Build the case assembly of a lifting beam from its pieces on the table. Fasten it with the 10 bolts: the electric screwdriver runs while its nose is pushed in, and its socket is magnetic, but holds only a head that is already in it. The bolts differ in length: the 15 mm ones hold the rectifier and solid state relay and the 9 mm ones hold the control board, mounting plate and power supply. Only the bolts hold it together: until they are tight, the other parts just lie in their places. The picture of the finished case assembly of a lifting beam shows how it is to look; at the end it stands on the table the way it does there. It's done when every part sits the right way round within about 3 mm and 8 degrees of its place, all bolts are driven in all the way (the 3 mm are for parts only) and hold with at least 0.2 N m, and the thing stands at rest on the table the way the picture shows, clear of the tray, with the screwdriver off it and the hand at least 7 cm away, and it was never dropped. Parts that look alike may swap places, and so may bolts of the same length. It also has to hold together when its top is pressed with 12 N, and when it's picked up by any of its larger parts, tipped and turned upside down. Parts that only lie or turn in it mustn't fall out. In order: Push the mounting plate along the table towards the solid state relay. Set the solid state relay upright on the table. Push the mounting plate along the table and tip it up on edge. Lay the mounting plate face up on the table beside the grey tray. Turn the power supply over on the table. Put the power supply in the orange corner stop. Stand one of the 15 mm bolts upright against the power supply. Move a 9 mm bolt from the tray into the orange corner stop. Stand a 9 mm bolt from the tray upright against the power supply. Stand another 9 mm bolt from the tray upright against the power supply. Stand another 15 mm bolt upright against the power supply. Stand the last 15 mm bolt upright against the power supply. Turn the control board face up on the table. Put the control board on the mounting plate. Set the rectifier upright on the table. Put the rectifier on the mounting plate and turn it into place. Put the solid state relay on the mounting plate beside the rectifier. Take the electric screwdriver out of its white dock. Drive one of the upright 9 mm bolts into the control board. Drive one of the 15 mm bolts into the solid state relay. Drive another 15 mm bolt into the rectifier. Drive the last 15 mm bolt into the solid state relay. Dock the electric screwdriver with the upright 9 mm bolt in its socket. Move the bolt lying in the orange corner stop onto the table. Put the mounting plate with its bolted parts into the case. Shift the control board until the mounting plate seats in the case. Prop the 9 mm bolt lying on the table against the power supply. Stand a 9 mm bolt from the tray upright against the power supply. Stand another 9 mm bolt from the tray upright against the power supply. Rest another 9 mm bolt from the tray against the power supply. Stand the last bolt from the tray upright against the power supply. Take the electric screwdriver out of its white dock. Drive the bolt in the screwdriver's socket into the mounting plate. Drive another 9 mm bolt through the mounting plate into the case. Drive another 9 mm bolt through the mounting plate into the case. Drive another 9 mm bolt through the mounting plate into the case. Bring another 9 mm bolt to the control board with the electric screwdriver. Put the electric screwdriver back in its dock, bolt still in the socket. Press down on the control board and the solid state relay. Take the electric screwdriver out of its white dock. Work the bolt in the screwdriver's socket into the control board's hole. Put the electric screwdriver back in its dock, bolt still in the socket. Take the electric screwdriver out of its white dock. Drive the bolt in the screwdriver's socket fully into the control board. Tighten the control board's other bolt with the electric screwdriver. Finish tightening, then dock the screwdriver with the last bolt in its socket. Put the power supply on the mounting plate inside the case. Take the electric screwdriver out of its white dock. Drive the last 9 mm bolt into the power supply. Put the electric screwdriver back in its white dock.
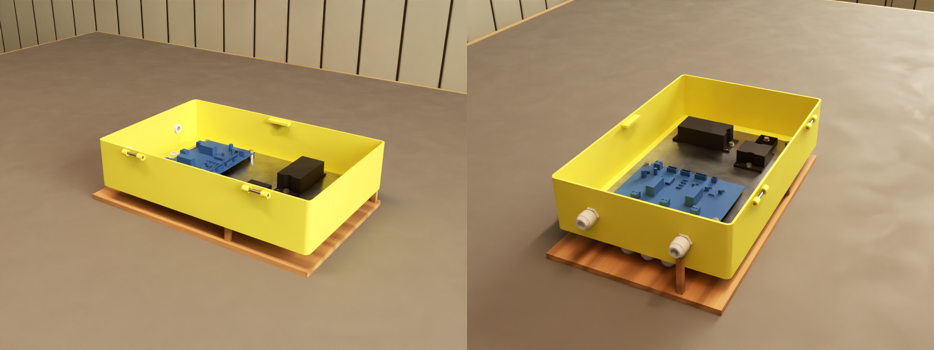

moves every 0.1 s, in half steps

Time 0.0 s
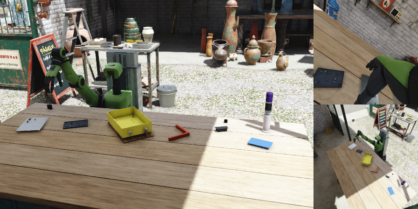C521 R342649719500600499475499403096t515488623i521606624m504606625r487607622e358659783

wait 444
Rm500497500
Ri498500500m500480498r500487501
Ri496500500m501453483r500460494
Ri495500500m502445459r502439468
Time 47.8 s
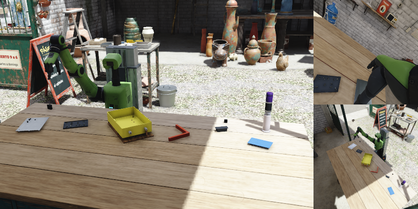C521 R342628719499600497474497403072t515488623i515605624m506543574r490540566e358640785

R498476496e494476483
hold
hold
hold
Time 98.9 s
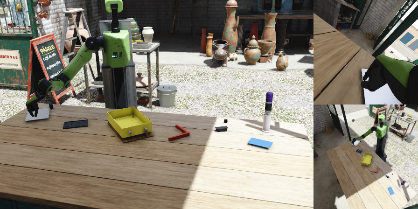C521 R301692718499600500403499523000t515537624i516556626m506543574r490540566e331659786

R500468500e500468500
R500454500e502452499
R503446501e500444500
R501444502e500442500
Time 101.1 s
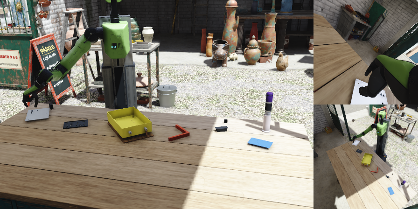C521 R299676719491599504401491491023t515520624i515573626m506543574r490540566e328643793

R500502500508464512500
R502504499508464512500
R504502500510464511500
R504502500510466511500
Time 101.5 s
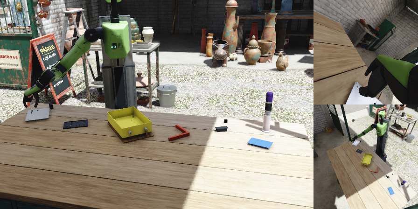C521 R298677719481598506408484465023t515520624i515573626m506543574r490540566e325644799

R507502501510466511500
R510504502508464512500
R512502501508464512500
R512502501510464513500
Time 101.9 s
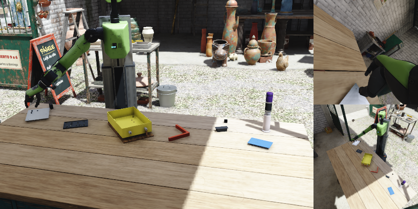C521 R300677719471595506421480442023t515520624i515573626m506543574r490540566e322643805

R513502500510466513500
R517504503510466513500
R519504502510466513500
R520504504509466514500
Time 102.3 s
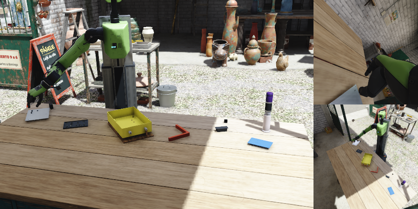C521 R302678720461592505440478423023t515520624i515573626m506543574r490540566e320642810

R521504503509466514500
R522504505509466514500
R524504504509466514500
R527504505509466514500
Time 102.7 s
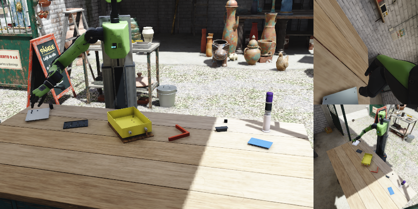C521 R306678721451587499463479409023t515520624i515573626m506543574r490540566e317640815

R529504506509466514500
R530504508509464514500
R533504509509464514500
R533504509508466512500
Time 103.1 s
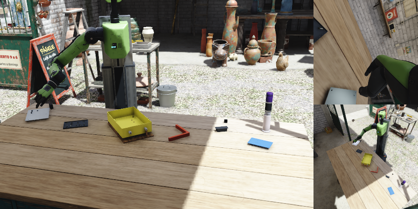C521 R312678722444582491489482402023t515520624i515573626m506543574r490540566e315638820

R534506511508466512500
R536506512508466512500
R537504513506464513500
R539504512506464513500
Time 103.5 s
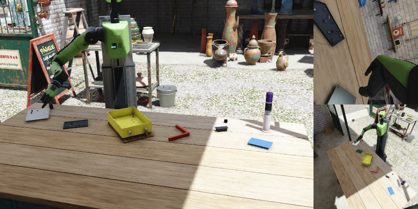C521 R319679724440578481515487402023t515520624i515573626m506543574r490540566e312635824

R540504514506464513500
R542506518506466513500
R543504520506464513500
R545504521505464511500
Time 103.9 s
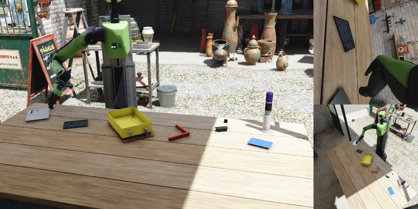C521 R327679727439573468541494409023t515520624i515573626m506543574r490540566e310632827

R546504522505464511500
R547504524505464511500
R549502523502464510500
R550502525502464510500
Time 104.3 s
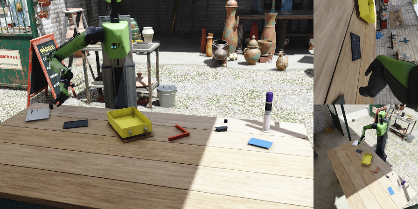C521 R337680731444569455563501422023t515520624i515573626m506543574r490540566e308628830

R550502527502464510500
R549504530502464510500
R547504529500466509500
R542502524499472507500
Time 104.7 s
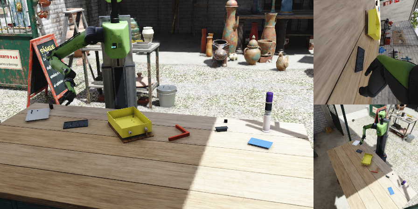C521 R347680736452565442580507441023t515520624i515573626m506543574r490540566e307626833

R531502519499480503500
R516500510500490500500
hold
hold
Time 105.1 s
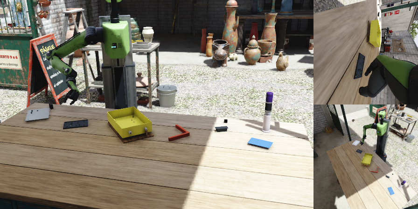C521 R352680738456564437585507448023t515520624i515573626m506543574r490540566e307625834

hold
hold
R501500502500498500500
R510500506499494503500
R516500510499490503500
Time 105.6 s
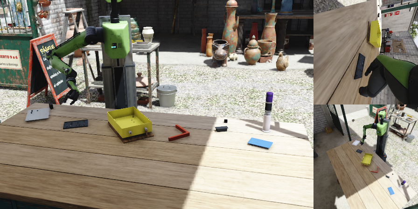C521 R352680739457564436586508450023t515520624i515573626m506543574r490540566e307625834

R513500509498492501500
R506500504
hold
hold
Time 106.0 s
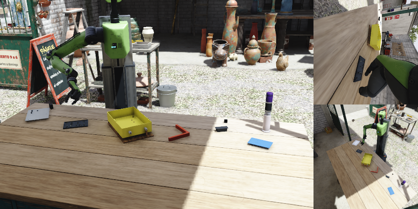C521 R354680740459563434588508453023t515520624i515573626m506543574r490540566e307625835

hold
B500500498
R496500502500502500500 B500500489
R490504502503506501500e496496497 B500500474
R481508507508510503500 B500500457
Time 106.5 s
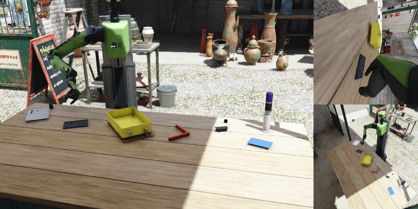C521 R350680742456564437585509449023t515520624i515573626m506543574r490540566e307625839

R474510510508514503500 B500500444
R474508510508514503500e493488494 B500500433
R477506513508514503500 B500500427
R485504511507510501500 B500500426
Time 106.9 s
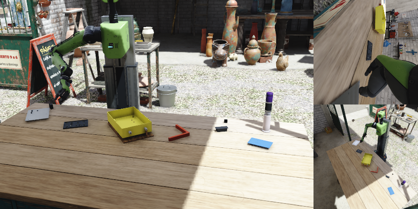C521 R327683760440566456568514428023t515520624i515573626m506543574r490540566e305623859

R492502506 B500500429
R498500501 B500500436
R506498495498498501500 B500500446
R513496490494492501500 B500500460
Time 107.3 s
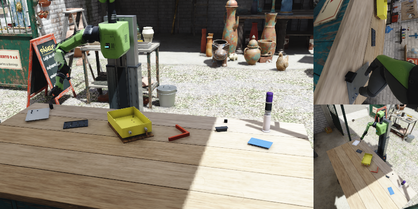C521 R311683781432567469552514416023t515520624i515573626m506543574r490540566e308622880

R518494483492488502500 B500500476
R521492479492486502500
R521490479491486500500
R516490483494488501500
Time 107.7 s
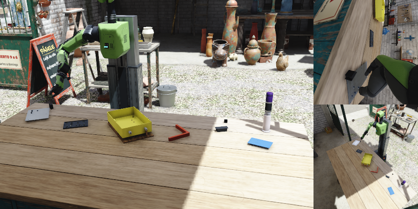C521 R312681781434565462556510418023t515520624i515573626m506543574r490540566e312625886

R511494490496492500500
hold
hold
hold
hold
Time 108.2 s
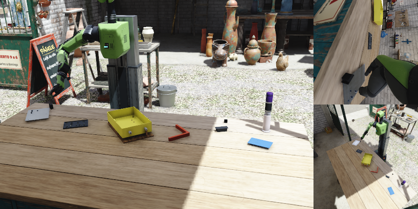C521 R314680780435564458559508420023t515520624i515573626m506543574r490540566e312625886

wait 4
R500496500
R500492500e500492500
R500492500
hold
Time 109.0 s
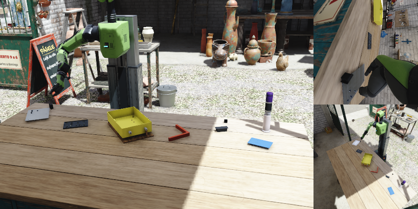C521 R314679780435564458559508420023t515520624i515573626m506543574r490540566e311623886

hold
hold
hold
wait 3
R502504499498500501500
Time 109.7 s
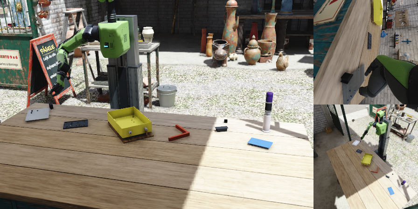C521 R314679780435564459559508420023t515520624i515573626m506543574r490540566e311623886

R504518498494498501500
R504534498491496500500
R500544500488496499500
R500546500488496499500
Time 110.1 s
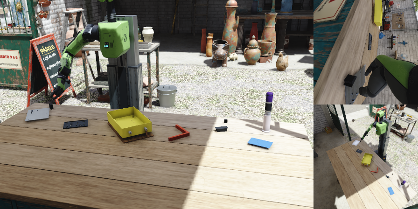C521 R314686779436561453561503421023t515520624i515573626m506543574r490540566e319632889

R501540502491498500500
R503530501496500502500
R502522499498502501500
R502516499498502501500
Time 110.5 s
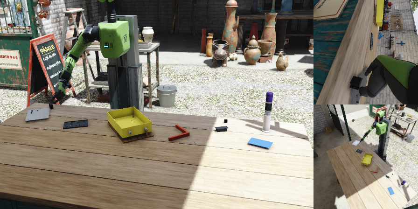C521 R314692779436559451561501421023t515520624i515573626m506543574r490540566e327639891

R500508500
hold
hold
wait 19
R500498496498502501500
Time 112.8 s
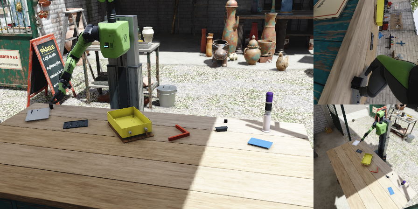C521 R314693779436559451561500420023t515520624i515573626m506543574r490540566e328640891

R499496494
R499498494
R501500497500502500500
R500500500
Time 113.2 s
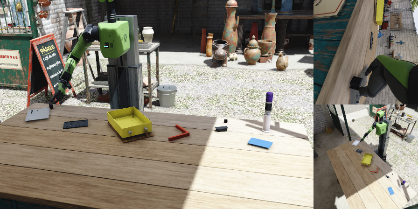C521 R314692778435558452560500420023t515520624i515573626m506543574r490540566e330642890

hold
hold
hold
hold
R499506498498502501500
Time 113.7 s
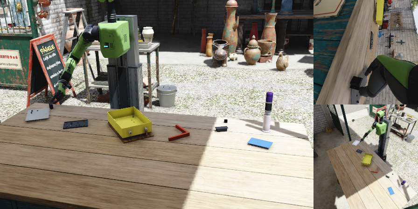C521 R314692778435558452559500420023t515520624i515573626m506543574r490540566e329642890

R497514495499504503500
R495522494497504504500
R492524493496504502500
R492522493496502502500
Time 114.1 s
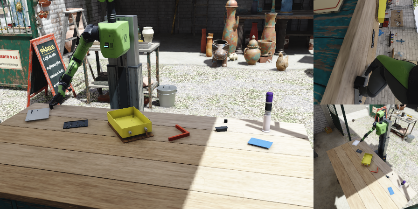C521 R313697777432556453557499418023t515520624i515573626m506543574r490540566e334647889

R492518493496502502500
R493516494
R496512495498502501500
R496508497
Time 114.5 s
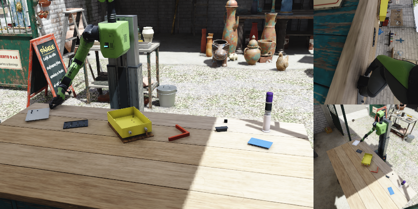C521 R311700776431555452556498417023t515520624i515573626m506543574r490540566e338650887

R497506499
hold
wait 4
Rt500504500i500496500
Rt500506500i500494500
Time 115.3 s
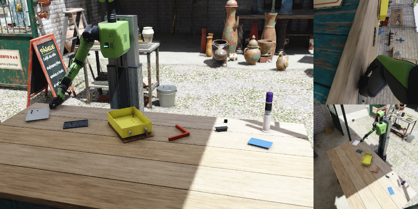C521 R311700776431555452556498417022t515521624i515573626m506543574r490540566e338650887

Ri500494500
Rt500504500i500494500
Rt500504500i500494500
Ri500494500
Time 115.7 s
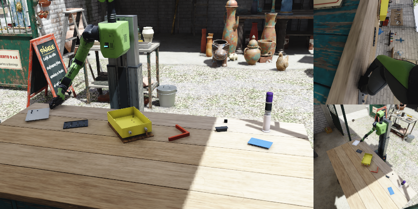C521 R311700776431555452556498417013t515527624i515566626m506543574r490540566e338650887

Rt500501500i500496499
Rt500508498i501490497m500500499r500500498
Rt501514496i502484495m500500497r500500497
Rt502518495i503482494r500500497
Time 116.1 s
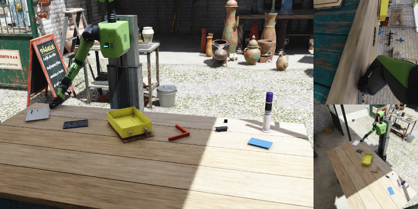C521 R311700776431555452556498417013t515526625i515564626m506543573r490540565e338650887

Rm500500497r500500497
Rm500500497r500500497
Rm500500497r500500497
Rm500500497r500500497
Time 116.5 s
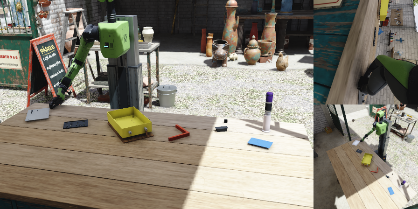C521 R311700776431555452556498417013t515526625i515564626m506543569r490540561e338650887

Rm500500497r500501497
Rm500500497r500501497
Rm500500497
Rm500500497r500501498
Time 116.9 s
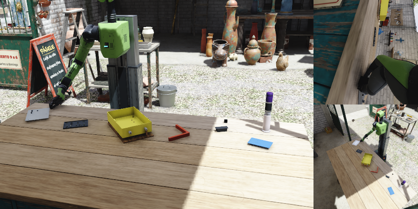C521 R311700776431555452556498417013t515526625i515564626m506543565r490541557e338650887

Rm500501498
Rr500501499
Rm500501499r500501499
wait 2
R500498500
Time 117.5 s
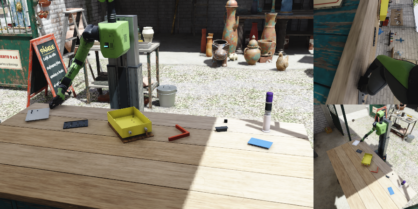C521 R311700776431555452556498417014t515526625i515564626m506545563r490543555e338650887

R500492500
R502488499
R500486500
R500486500502500499500
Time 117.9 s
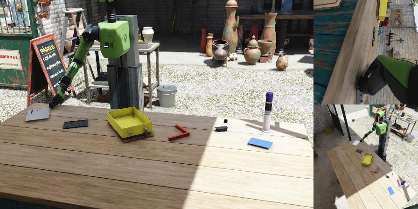C521 R311698776431555452556499417014t515526625i515564626m506545563r490543555e336649887

R500488500
hold
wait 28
R500498500
R500488500e503486501
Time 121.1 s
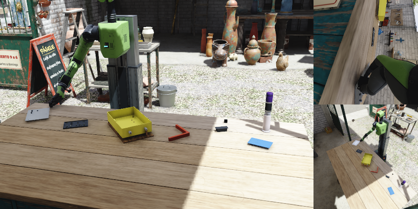C521 R311697776432556453556499417014t515526625i515564626m506545563r490543555e335648888

R500472500e503470501
R503454501e503454501
R503446501e501444502
R501440502e503438501
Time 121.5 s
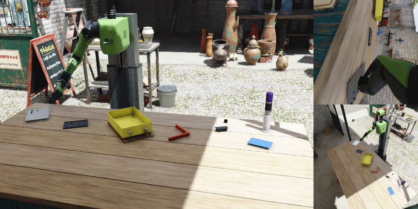C521 R311688776432556453556499417014t515526625i515564626m506545563r490543555e335640888

R498442501e504438500
R500450500498500501500e509444500
R500462500e513458498
R501480502
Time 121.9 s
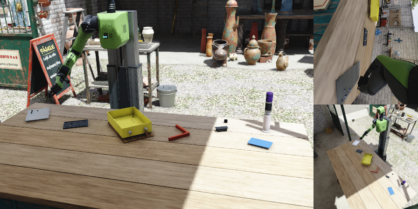C521 R311679776432556453557499418014t515526625i515564626m506545563r490543555e334629888

hold
hold
hold
hold
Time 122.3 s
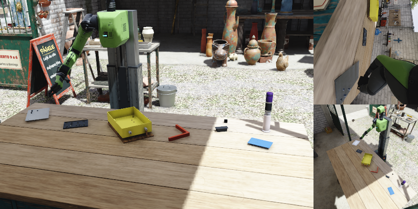C521 R311678776432556452557499418014t515526625i515564626m506545563r490543555e335629888

hold
R500498500
hold
hold
R500498500499504494500
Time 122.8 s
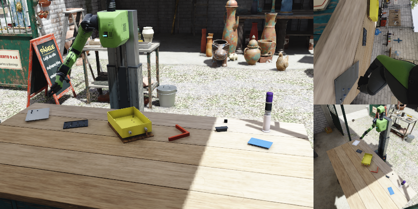C521 R311677776432556452557499418014t515526625i515564626m506545563r490543555e334629888

R500498500498508487500
R502496499497512479500
R502498499495516476500
R503498496495520471500
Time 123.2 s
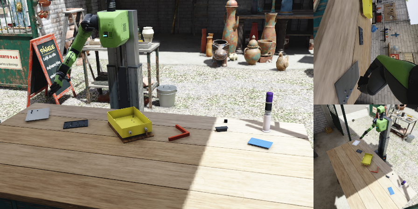C521 R311677776436564457549490413014t515526625i515564626m506545563r490543555e333628887

R503498496495522471500
R505498496494522469500
R505498496494522469500
R506498495494524469500
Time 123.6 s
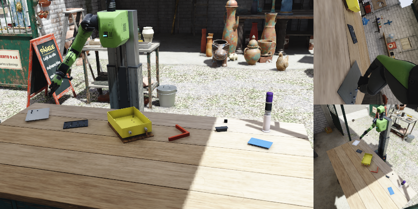C521 R312677776445575464531478408014t515526625i515564626m506545563r490543555e333629886

R506498495494524469500
R508500494493524470500
R507500492493524472500
R507502492493524472500
